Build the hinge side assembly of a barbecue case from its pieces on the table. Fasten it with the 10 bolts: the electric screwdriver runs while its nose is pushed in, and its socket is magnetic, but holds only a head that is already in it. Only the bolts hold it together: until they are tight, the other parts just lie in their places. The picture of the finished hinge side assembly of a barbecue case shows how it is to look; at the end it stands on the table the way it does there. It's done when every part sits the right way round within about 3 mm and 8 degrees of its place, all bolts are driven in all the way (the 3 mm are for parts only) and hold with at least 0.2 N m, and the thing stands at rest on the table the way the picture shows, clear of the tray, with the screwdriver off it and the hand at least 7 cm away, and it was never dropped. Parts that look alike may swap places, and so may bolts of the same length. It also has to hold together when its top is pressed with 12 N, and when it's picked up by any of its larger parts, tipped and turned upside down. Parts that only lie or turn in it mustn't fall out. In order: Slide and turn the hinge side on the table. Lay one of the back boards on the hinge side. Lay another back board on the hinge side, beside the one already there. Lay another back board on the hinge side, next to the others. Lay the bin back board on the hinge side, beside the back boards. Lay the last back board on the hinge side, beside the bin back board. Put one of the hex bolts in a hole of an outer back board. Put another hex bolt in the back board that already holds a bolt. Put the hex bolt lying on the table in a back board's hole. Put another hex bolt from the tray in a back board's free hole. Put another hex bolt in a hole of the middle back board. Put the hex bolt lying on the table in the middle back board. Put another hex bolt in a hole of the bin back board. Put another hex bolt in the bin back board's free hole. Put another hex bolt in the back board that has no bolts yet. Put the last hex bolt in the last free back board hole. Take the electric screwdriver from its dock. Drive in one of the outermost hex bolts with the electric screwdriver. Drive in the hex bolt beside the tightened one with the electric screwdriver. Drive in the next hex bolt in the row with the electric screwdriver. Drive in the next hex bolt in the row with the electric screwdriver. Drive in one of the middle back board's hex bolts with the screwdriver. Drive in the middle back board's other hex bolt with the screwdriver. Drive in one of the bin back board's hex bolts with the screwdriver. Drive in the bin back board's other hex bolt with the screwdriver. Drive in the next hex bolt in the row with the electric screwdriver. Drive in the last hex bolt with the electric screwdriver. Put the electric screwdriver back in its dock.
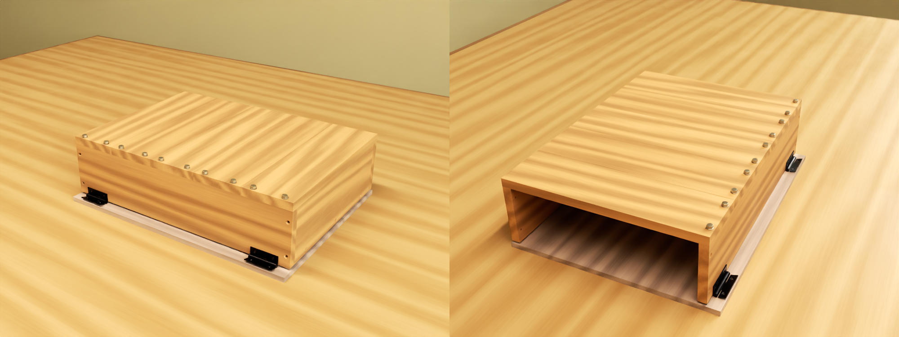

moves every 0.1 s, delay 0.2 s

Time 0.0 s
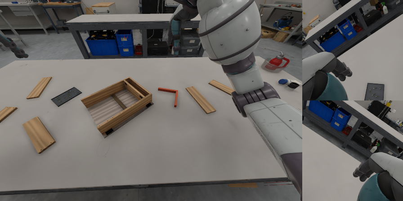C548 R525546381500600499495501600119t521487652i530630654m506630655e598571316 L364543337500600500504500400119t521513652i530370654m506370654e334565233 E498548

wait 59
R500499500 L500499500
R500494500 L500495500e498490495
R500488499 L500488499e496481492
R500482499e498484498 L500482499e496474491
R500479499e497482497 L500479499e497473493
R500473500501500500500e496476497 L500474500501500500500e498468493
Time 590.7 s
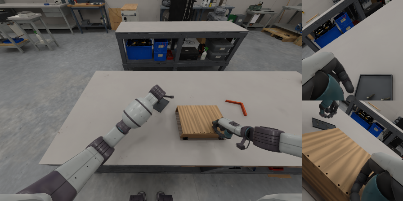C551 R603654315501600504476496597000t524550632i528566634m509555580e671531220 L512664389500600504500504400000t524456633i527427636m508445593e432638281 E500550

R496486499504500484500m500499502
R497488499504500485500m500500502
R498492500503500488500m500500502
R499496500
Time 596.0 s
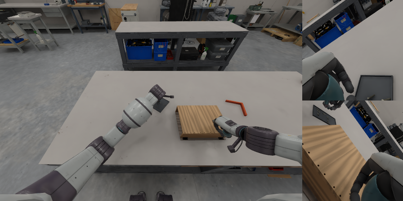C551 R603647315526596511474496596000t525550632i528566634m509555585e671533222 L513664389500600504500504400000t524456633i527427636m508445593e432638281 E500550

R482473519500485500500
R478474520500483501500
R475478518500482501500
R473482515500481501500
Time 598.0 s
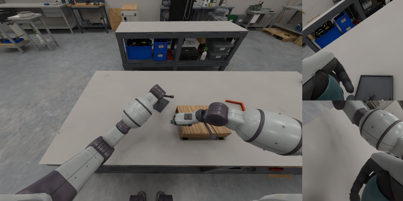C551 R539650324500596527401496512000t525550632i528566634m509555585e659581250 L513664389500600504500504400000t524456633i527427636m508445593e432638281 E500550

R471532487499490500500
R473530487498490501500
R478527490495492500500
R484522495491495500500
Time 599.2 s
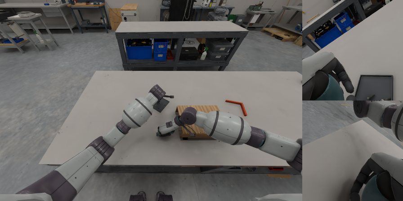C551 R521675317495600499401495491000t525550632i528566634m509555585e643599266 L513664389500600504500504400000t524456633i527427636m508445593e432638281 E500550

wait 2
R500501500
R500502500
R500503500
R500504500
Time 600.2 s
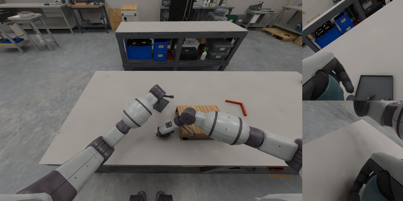C551 R520676317495600499401495491000t525550632i528566634m509555585e642599266 L513664389500600504500504400000t524456633i527427636m508445593e432638281 E500550

hold
hold
hold
Rt500501500
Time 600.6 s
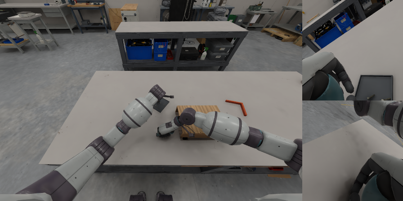C551 R520676317495600499401495491000t525550632i528566634m509555585e642599266 L513664389500600504500504400000t524456633i527427636m508445593e432638281 E500550

hold
Ri500499500
hold
R501501500i500499500
Rt500499500i500501500
hold
Rt500498500i500502500
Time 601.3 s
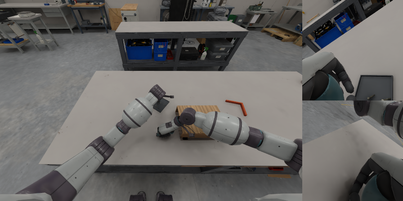C551 R520676317495600499401495491000t525551633i528566635m509555585e642599266 L513664389500600504500504400000t524456633i527427636m508445593e432638281 E500550

hold
Rt500496500i500503500
Rt500493501i499507501m500500502
Rt500492501i499508501m500500505
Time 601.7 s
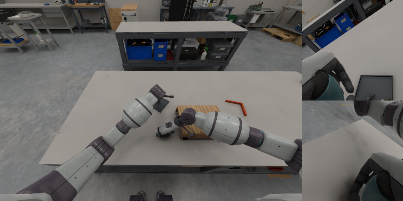C551 R521676317496600499401495491000t524550632i528568634m509555585e642599266 L513664389500600504500504400000t524456633i527427636m508445593e432638281 E500550

Rt500492501i499507501m500500506
Rt500494501i499505501m500500505
Rt500495501i499503501m500500503
Rt499501501i499501501
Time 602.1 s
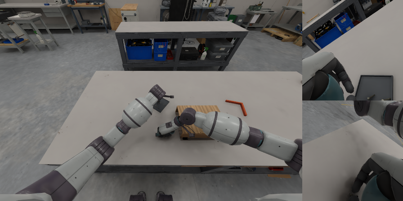C550 R521676317496600499401495491002t525542632i527575635m509554590e642599266 L513664389500600504500504400000t524456633i527427636m508445593e432638281 E500550

Rt500504500i500498500m500500498
Rm500500496
hold
Rm500500496
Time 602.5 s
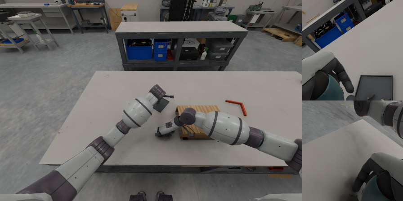C550 R521676317496600499400495491001t524544632i527575635m509554590e642599266 L513664389500600504500504400000t524456633i527427636m508445593e432638281 E500550

R500500500
R500498500
R500495500m500500499
R500489499t500498501i500500501m500500507
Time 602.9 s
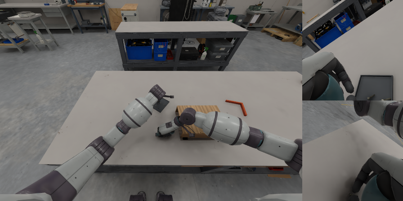C551 R521676317496600499400495491000t525545632i527574635m509554586e642599266 L513664389500600504500504400000t524456633i527427636m508445593e432638281 E500550

R499483497
R498477492
R497472487
R496469484
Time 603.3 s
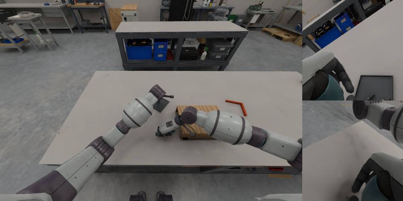C551 R520670315496600499400495491001t525543633i527574636m509554593e644597266 L513664389500600504500504400000t524456633i527427636m508445593e432638281 E500550

R496470484
R497477487
R498485491
hold
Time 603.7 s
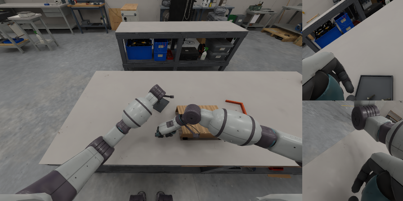C550 R519658309496600500400496491001t525543633i527574636m509554593e647593265 L513664389500600504500504400000t524456633i527427636m508445593e432638281 E500550

R500498499
R500500500
hold
hold
hold
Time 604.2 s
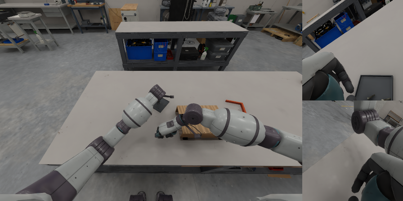C551 R519657308496600499401495491001t525543633i527574636m509554593e647593265 L513664389500600504500504400000t524456633i527427636m508445593e432638281 E500550

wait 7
Rt501501500i501497498
Rt507508500i503489487m500499498
Rt515520499i505477466m499500497
Rt518527496i504481454m499496492
Rt514527494i501487462m499498492
Rt508519493m500497491
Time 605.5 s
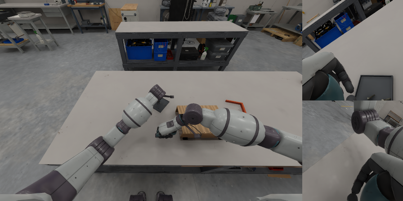C551 R519657308496600499401495491000t534553634i532557613m508554591e647593265 L513664389500600504500504400000t524456633i527427636m508445593e432638281 E500550

Rt504511496i498500492
Rt502506497i499500497
Rt501504498i499500497
Rt500504498i500500498
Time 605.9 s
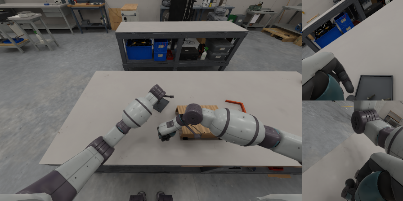C551 R519657308496600499401495491000t546574629i531552584m508551581e647593265 L513664389500600504500504400000t524456633i527427636m508445593e432638281 E500550

Rt500504498i500500498
R504498501500498500500i500500498
R509496503501496501500t500504498
R519491507503492502500
R528488510505488503500
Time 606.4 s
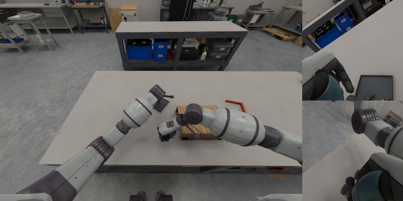C551 R520656308496600499401495489000t547577628i530553582m508550581e648591264 L513664389500600504500504400000t524456633i527427636m508445593e432638281 E500550

R536485514505485503500
R538485515505483503500
R539486515506482503500
R539489515506482504500e511480492
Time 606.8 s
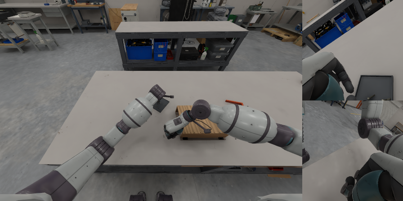C550 R531651313491599505404492472000t547577628i530553582m508550581e654583261 L513664389500600504500504400000t524456633i527427636m508445593e432638281 E500550

R539490515505483503500
R539491516505483503500
R540493516506483503500
R540494516506482503500
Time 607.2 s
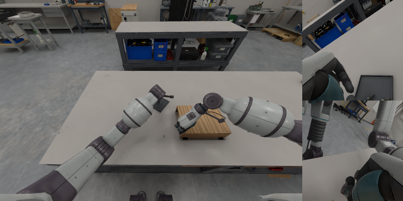C550 R547646319483598511415491449000t547577628i530553582m508550581e658576257 L513664390500600504500504400000t524456633i527427636m508445593e432638282 E500550

R540495515506482503500
R539496515506483503500
R539498515506483502500e502493502
R539498516506483502500
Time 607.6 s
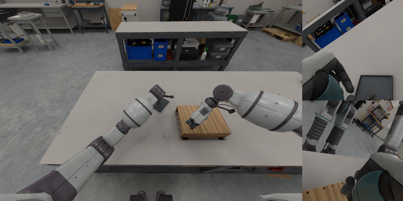C551 R562643326474595515430492429000t547577628i530553582m508550581e660572255 L513664389500600504500504400000t524456633i527427636m508445593e432638281 E500550

R538500516505483502500
R537501515505484502500
R530503512504487502500
R522503508503491501500
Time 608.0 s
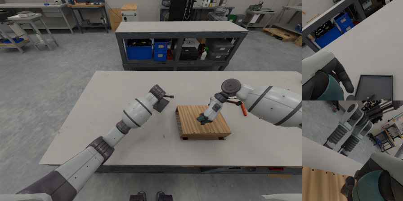C551 R577642332466593516449496414000t547577628i530553582m508550581e660571256 L513664389500600504500504400000t524456633i527427636m508445593e432638281 E500550

R511503504502495500500
R504501502
R500501500500499499500
R500500500
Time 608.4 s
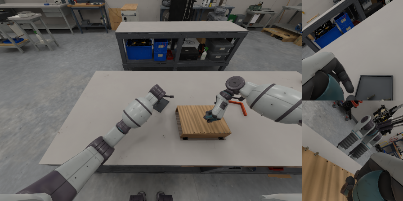C551 R585643335462591516459498409000t547577628i530553582m508550581e660571256 L512664389500600504500504400000t524456633i527427636m508445593e432638281 E500550

hold
hold
hold
hold
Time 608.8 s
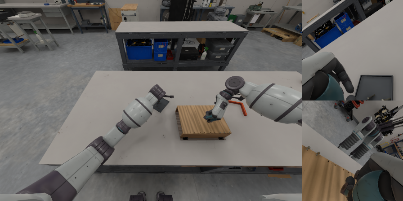C551 R585643335462591515460499408000t547577628i530553582m508550581e660571257 L513664389500600504500504400000t524456633i527427636m508445593e432638281 E500550

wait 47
L503503500
L507508500
L512514500500499500500
L516517500
L514518500500499500500
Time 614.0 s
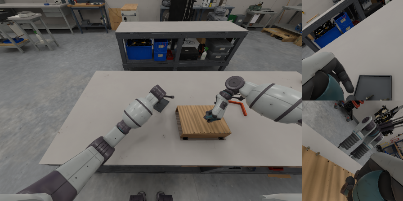C551 R585643335462591515460499408000t547577628i530553582m508550581e660571257 L514666389500600504500504400000t524456633i527427636m508445593e435638281 E500550

L510516500
L504513500
L501509500
L500505499
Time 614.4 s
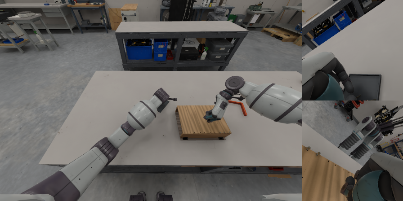C551 R585643335462591515460499408000t547577628i530553582m508550581e660571257 L519673389500600504501504400000t524456633i527427636m508445593e438639280 E500550

hold
hold
hold
hold
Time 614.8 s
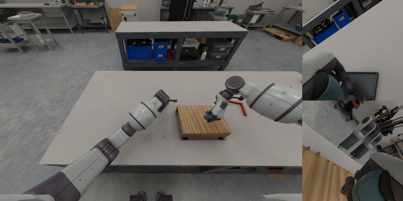C551 R585643335462591515460499408000t547577628i530553582m508550581e660571257 L520674389500600504501504400000t524456633i527427636m508445593e439639280 E500550

hold
L499501500
L499503501
L500504501
L500504500
L500500500
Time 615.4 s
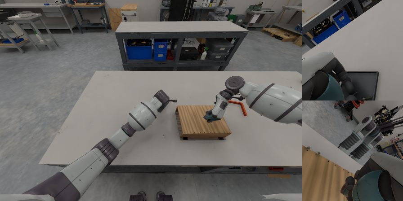C551 R585643335462591515460499408000t547577628i530553582m508550581e660571257 L519675389500600504501504400000t524456633i527428635m508445593e438639280 E500550

hold
hold
L500500500
hold
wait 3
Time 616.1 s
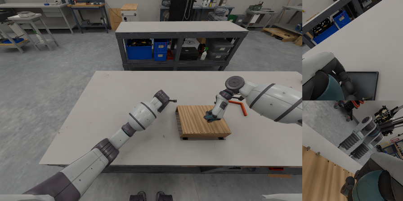C551 R585643335462591515460499408000t547577628i530553582m508550581e660571257 L519675389500600504501504400000t524456633i527428635m508445593e438640279 E500550

L500501500
hold
L500502500t500498499i500502499m500500499
Lt500497499i500504499m500501496
Lt501496498i501504498
Lm500500496
Lt500497499i500502499m500500496
Lm500500496
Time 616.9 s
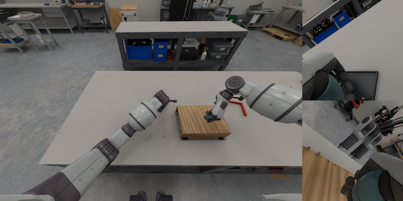C551 R585643335462591515460499408000t547577628i530553582m508550581e660571257 L519676389500600504501504400000t525452631i528432633m508446588e439640279 E500550

L500500500i500501500m500500496
L500501500i500501500m500500496
Lt500499500m500500496
L500502500m500500496
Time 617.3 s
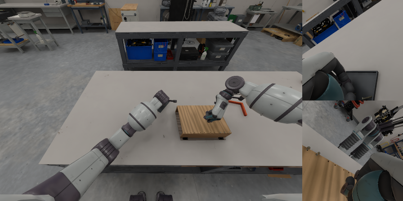C551 R585643335462591515460499408000t547577628i530553582m508550581e660571257 L519676389500600504501504400000t524451631i528433633m508446584e439640279 E500550

Li500501500
Lt500499500m500499497
hold
Lm500499499
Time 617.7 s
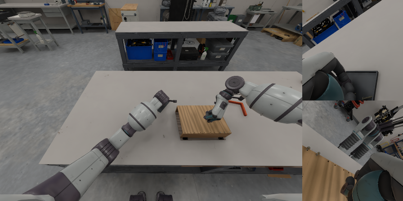C550 R585643335462591515460499408000t547577628i530553582m508550581e660571257 L519676390500600504501504400000t524451631i528433633m509445579e439640279 E500550

Li500502500e532515475
Li500501500m500500501
L502500498i500501500e514506490
L499497500501499502500m500500502e492496507
L500493501500499505500m500500502e491491515
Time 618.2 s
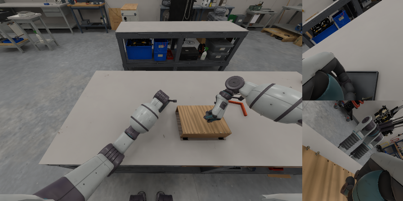C550 R585643335462591515460499408000t547577628i530553582m508550581e660571257 L519676389501600504501504400000t524451632i528433634m508445579e446643274 E500550

L501489501500500509500m500500503
L503486501500500513500
L505487499499500516500m500501502
L504488500499500516500m500501502
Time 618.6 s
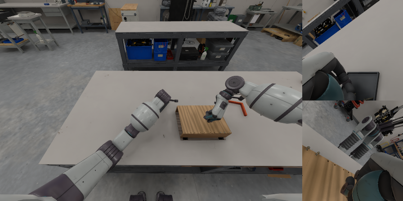C551 R585643335462591515460499408000t547577628i530553582m508550581e660571257 L519673389492600504501504400000t524451632i528433634m508445582e446640279 E500550

L503491500500500512500
L501496500500500507500e504494509
Lm500500501
hold
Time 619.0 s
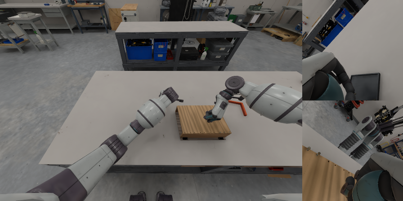C551 R585643335462591515460499408000t547577628i530553582m508550581e660571257 L520669389474596504501504400000t524450632i528433634m509446584e449636285 E500550

Lt500500501
hold
hold
hold
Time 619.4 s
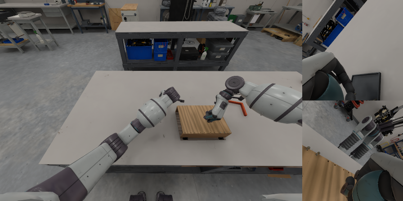C551 R585643335462591515460499408000t547577628i530553582m508550581e660571257 L520668389472596504501504400000t524451632i528433634m509446585e450636285 E500550

hold
hold
Lt500499499
Lm500500501
